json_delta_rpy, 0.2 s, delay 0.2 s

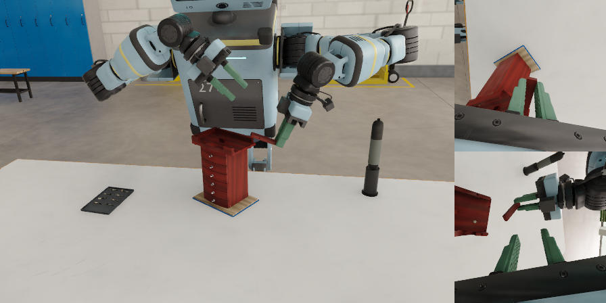R 472 108 359, 0 71 -70, 0 70 71, 35. L 440 217 214, 0 -40 -92, 97 21 -10, 16. Base. Camera 1378 272 575, -90 -19 -38, -20 98 -4

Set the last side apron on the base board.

{"right": {"grip": 0.33}, "left": {"position": {"x": 4.4, "y": -6.5, "z": 16.1}, "rotation": {"roll": -1.8, "pitch": -5.9, "yaw": -10.6}, "grip": 0.00}}
